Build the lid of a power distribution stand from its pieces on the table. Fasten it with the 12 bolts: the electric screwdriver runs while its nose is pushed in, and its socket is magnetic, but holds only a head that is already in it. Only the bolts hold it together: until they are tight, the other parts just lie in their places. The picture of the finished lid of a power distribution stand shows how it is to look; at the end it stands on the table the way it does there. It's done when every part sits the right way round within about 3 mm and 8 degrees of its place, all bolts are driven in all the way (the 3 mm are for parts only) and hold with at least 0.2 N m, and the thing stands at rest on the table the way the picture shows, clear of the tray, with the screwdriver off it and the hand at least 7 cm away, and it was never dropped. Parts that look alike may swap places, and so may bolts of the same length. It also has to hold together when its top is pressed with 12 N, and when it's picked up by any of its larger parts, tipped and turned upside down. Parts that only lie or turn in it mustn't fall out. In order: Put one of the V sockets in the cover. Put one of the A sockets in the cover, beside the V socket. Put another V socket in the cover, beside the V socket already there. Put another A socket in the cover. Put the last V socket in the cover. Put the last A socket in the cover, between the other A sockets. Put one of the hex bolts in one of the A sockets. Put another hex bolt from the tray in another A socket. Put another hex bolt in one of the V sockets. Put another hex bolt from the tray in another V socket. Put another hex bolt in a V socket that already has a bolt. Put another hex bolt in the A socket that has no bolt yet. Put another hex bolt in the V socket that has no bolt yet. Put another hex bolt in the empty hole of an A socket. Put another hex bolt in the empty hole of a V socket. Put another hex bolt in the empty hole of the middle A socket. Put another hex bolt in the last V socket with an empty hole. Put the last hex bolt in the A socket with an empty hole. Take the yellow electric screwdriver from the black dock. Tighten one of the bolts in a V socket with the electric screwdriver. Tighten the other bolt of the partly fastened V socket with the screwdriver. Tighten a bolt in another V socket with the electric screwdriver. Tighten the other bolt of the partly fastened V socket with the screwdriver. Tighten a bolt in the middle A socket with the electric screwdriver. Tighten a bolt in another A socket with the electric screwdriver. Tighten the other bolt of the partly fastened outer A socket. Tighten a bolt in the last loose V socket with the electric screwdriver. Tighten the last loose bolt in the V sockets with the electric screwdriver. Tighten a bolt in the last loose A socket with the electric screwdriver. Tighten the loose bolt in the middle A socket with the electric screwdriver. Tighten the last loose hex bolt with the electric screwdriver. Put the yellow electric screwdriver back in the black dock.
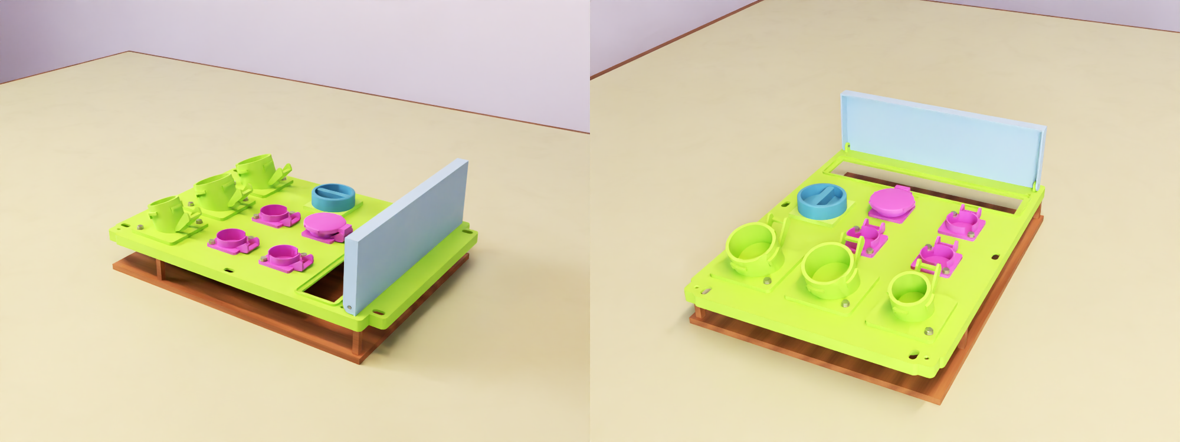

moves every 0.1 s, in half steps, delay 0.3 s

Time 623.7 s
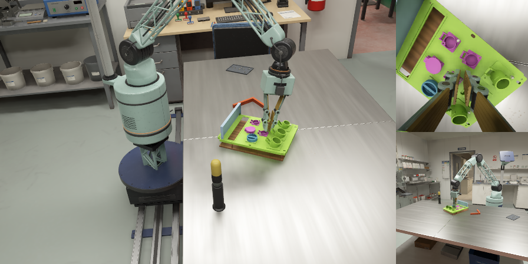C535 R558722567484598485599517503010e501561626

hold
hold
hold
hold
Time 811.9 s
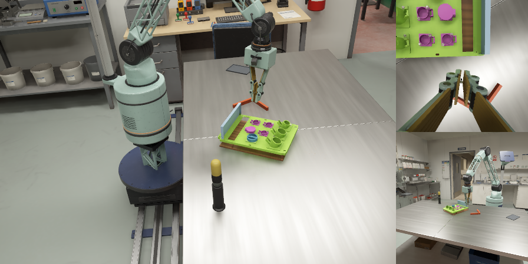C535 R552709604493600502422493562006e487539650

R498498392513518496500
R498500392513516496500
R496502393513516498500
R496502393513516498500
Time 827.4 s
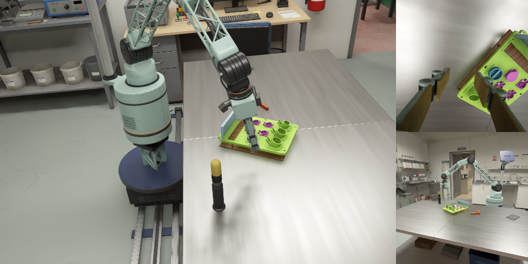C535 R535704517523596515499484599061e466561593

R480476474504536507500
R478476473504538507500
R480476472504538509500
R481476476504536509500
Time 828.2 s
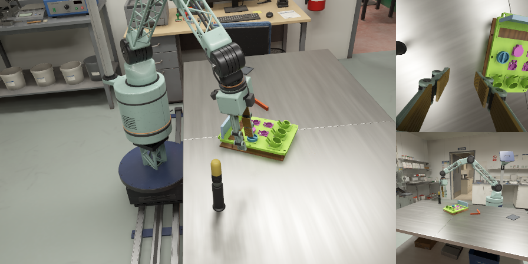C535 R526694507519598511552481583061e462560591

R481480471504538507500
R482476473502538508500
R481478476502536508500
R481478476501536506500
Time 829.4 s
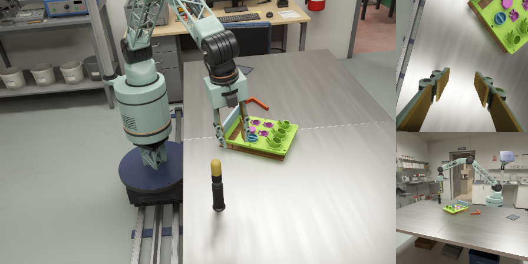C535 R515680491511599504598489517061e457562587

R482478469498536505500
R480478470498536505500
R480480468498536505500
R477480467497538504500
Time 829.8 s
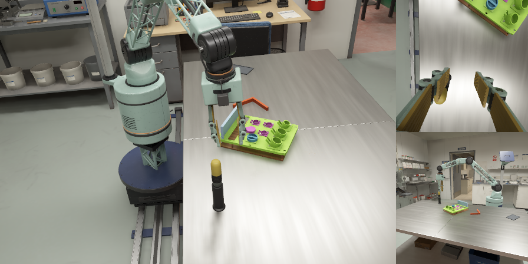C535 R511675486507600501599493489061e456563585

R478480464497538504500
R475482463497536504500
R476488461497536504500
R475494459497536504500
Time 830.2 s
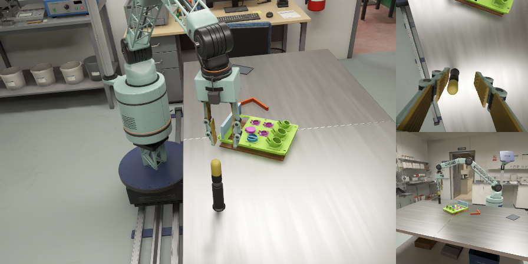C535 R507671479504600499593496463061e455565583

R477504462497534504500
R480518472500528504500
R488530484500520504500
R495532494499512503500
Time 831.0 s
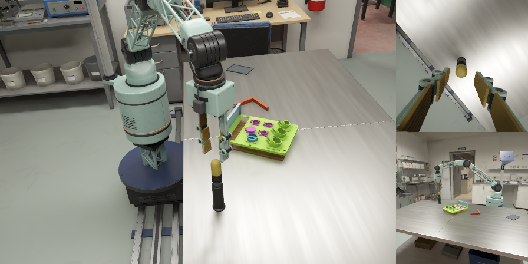C535 R500674469499600497571499430061e454573575

hold
hold
hold
hold
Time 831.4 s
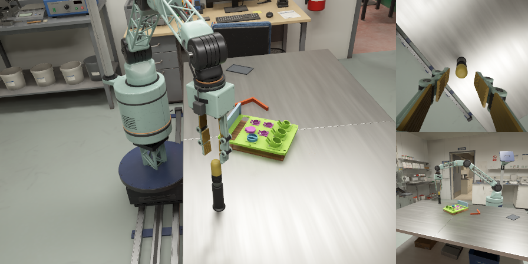C535 R500675469498600497571499430061e454573575

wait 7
R500504500
R501510502
R501518502
R500520500
R499522498
R499524498
R500526500
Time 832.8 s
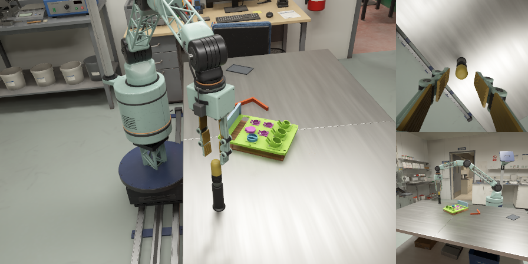C535 R500677469498600497571499430061e454573575

R499526503
R499526503500500500500
R500528500
R500542500
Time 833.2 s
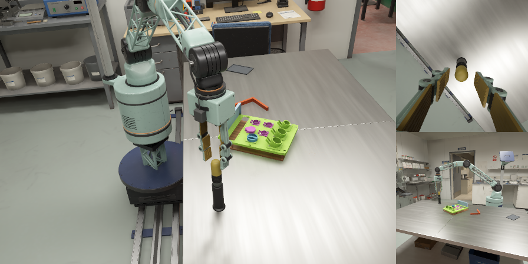C535 R500682469498600497571499430061e454574574

R501550502
R502548499500500500500
R502538499
R500532500
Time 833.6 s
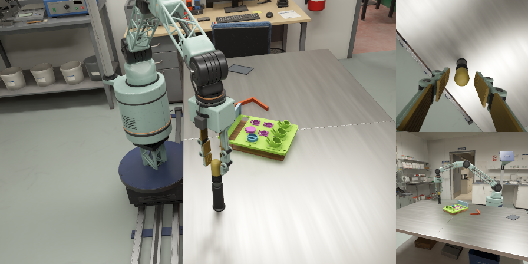C535 R499688469498600497571499430061e454576573

R500526500500500500488
R500520500
R499514498
R500510500
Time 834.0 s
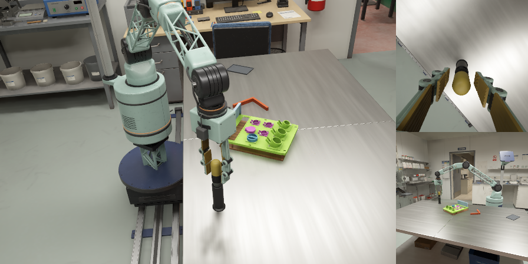C535 R500697469498600498571500430061e455579571

R500508500
R500508500
R500506500
R500504500
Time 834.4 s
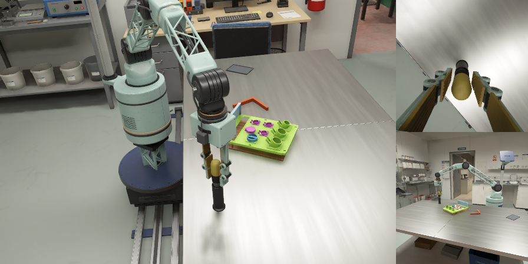C535 R500701469498600498571500430049e456580570

R500502500
R500500500500500500475
hold
hold
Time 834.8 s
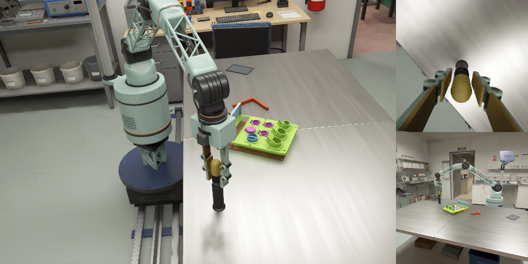C535 R500702469498600498571500430049e456580570

hold
hold
hold
hold
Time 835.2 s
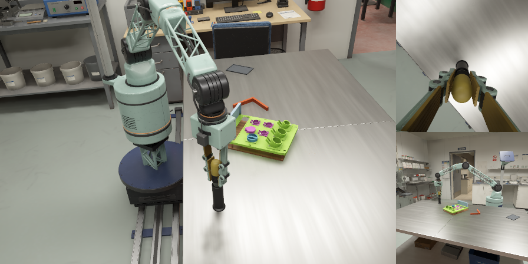C535 R500702469498600498571500430034e456580570

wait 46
R500498500
R499494498
R499486498
R500476500
R500466500
R500464500
R500466500
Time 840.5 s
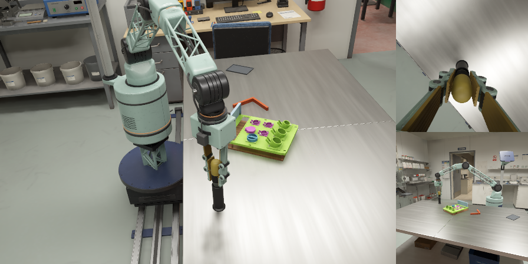C535 R500701469498600498571500430034e456580570

R502470499
R502470499
R500470500
R498468501
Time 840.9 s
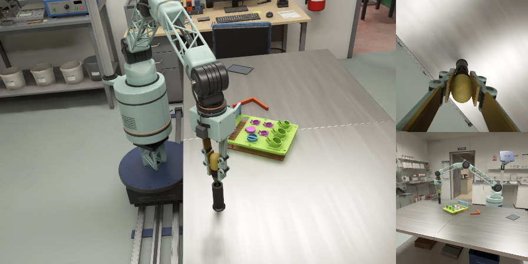C535 R499695469498600497571500430034e455578572

R498466501
R500466500
R501468502
R501468502
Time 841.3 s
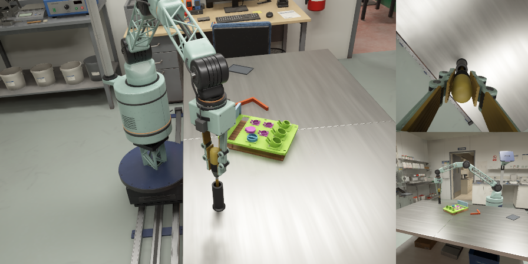C535 R500689469498600498571500430034e455576573

R500466500
R500466500
R499470498
R499470498
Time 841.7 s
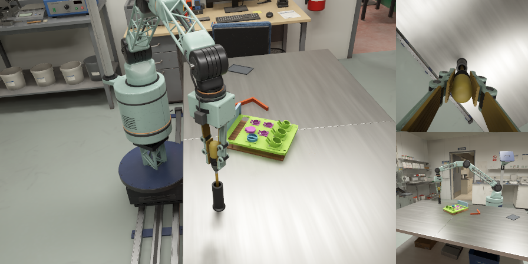C535 R500682469498600498571500430034e454575574

R500470500
R504472513500502500500
R514474542500508500500
R522476572498514501500
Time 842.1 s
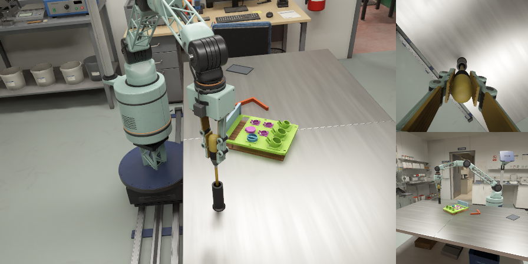C535 R500676469498600498571500430034e454574574

R529478595498518501500
R535488606501522502500
R540494607503526501500
R542500607504526500500
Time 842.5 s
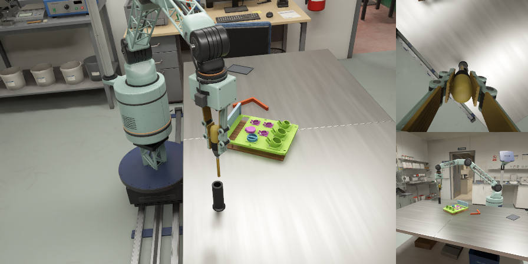C535 R502671476498600497567499426034e454566581

R540500607504528500500
R539502606504530500500
R537498607504530500500
R536498605504532500500
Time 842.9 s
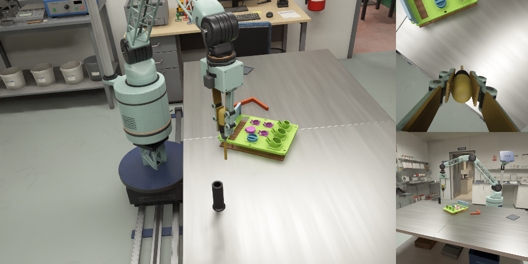C535 R510670498497600496553498415034e456551597

R537500602504532498500
R537504602504532498500
R536504605504532500500
R537502607503530501500
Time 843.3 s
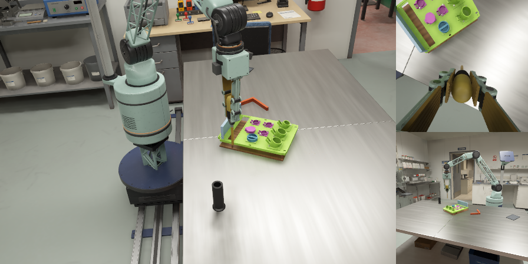C535 R519670520497600497533499405034e458542611

R540502607503530501500
R540502607504530498500
R537504607504528498500
R534506608504526498500
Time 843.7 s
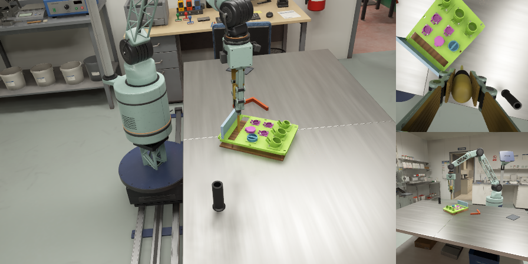C535 R527672542496600498510499400034e459535624

R533510607504524500500
R532512600504522500500
R529518586504518500500
R523520564504512498500
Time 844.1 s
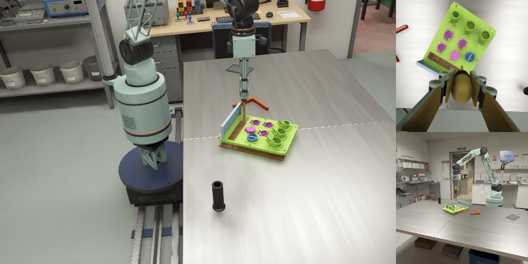C535 R535673564497600499489498401034e461530637

R515520535504506498500
R506518513
hold
hold
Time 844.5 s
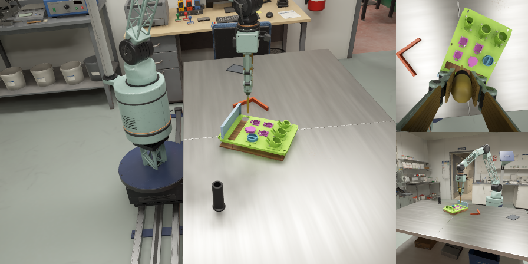C535 R541677583496600499475498403034e463528645

hold
hold
hold
hold
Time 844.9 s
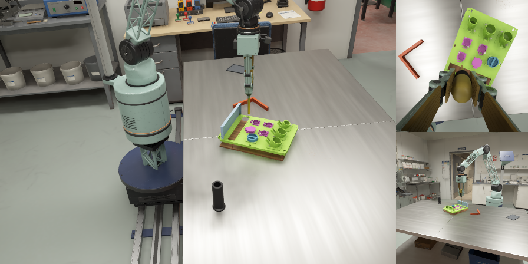C535 R542680584497600501475500403034e465529644

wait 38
R502502499
R511510495
R517520494
R517530494
R512532496
R506526499
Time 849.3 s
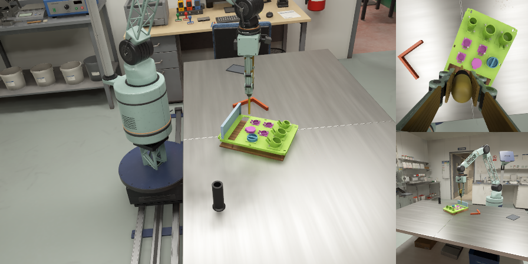C535 R543680584497600501475500403034e465529644

R502518499
R500514500
R500510500
R500506500
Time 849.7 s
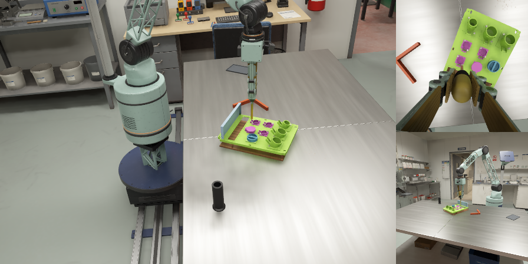C535 R545687583496600501475500403034e470532641

R499504498
R500504500
R500504500
R500502500
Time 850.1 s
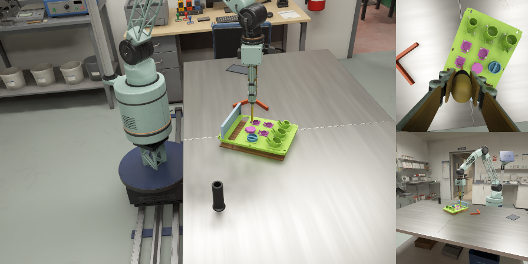C535 R546690583497600501475500403034e471533640

R500500500
R501500502
R500502500
R500502500
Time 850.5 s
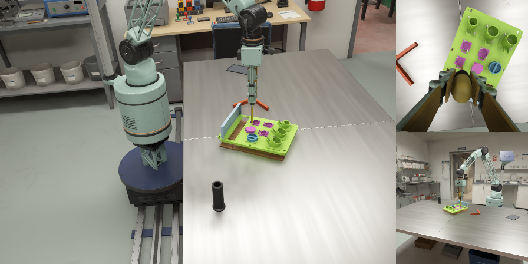C535 R546691582497600501475500403034e471534640

hold
R500500500
hold
hold
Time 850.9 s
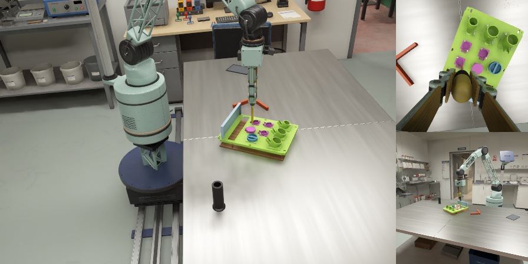C535 R546691583497600501475500403034e472534639

hold
hold
hold
hold
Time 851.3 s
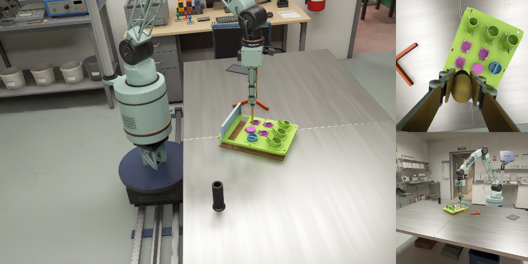C535 R546692583497600501475500403034e472534639

R500500500
R500504500
R500506500
R500510500
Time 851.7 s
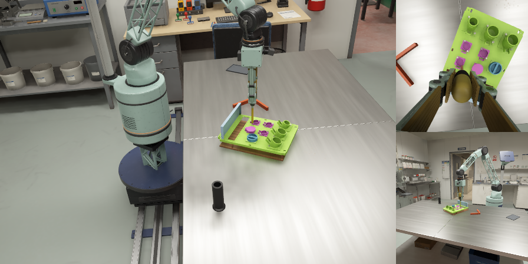C535 R546692583497600501475500403034e472534639

R500510500
R500510500
R500510500
hold
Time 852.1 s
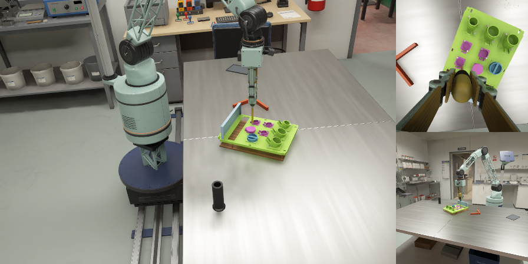C535 R546692583497600501475500403034e472534639

R500510500
R500510500
R500510500
hold
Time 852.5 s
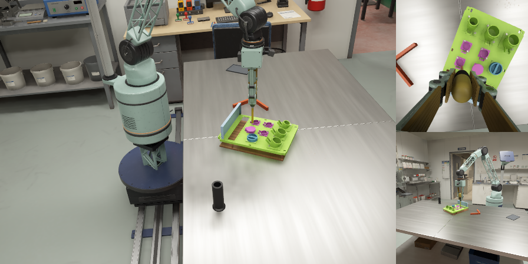C535 R546693583497600501475500403034e472534639

hold
hold
hold
hold
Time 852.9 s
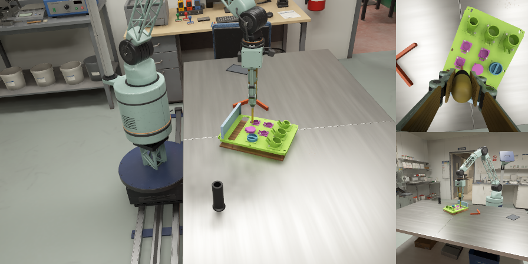C535 R546693582497600501475500403034e472534639

hold
hold
R500510500
hold
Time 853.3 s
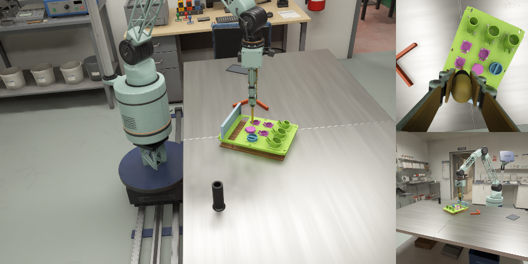C535 R546693583497600501475500403034e472534639

hold
hold
hold
hold
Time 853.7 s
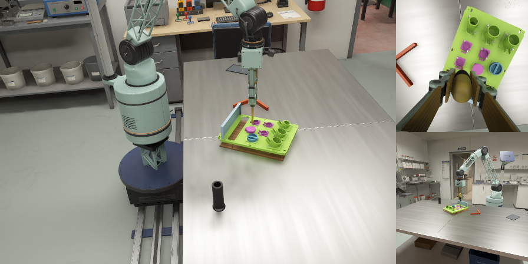C535 R546693583497600501475500403034e472535639

hold
hold
hold
hold
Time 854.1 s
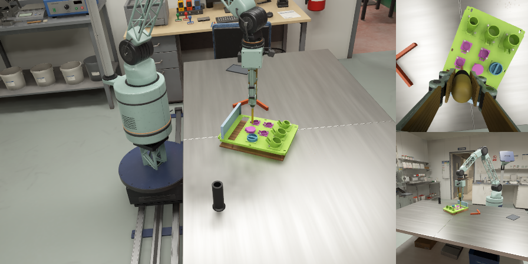C535 R546693583497600501475500403034e472535639

hold
hold
hold
hold
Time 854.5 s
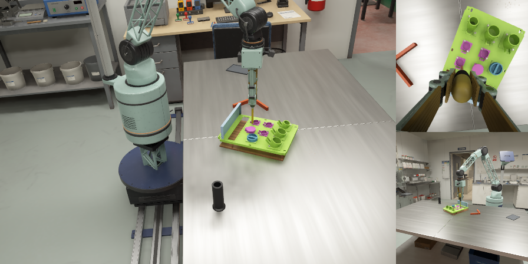C535 R546693583497600501475500403034e472535639

hold
hold
hold
hold
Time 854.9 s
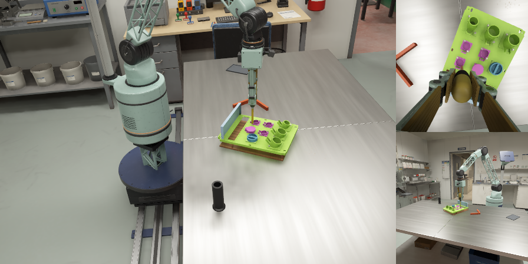C535 R546693583497600501475500403034e472535639

hold
hold
hold
hold
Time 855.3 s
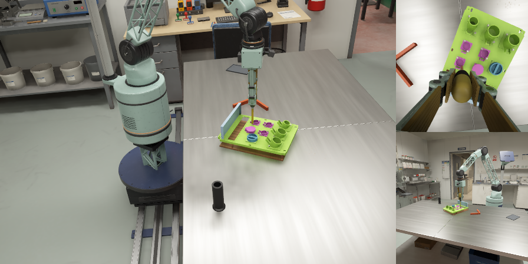C535 R546693583497600501475500403034e472535639

hold
hold
hold
hold
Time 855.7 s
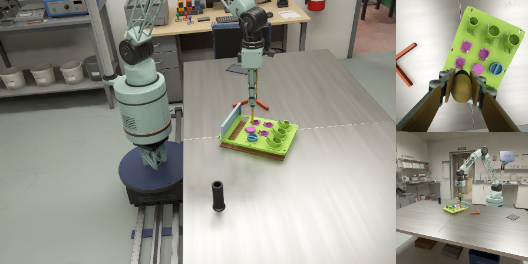C535 R546693583497600501475500403034e472535639

hold
hold
hold
hold
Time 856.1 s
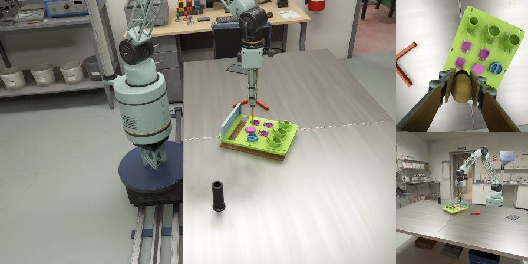C535 R546693583497600501475500403034e472535639

hold
hold
hold
hold
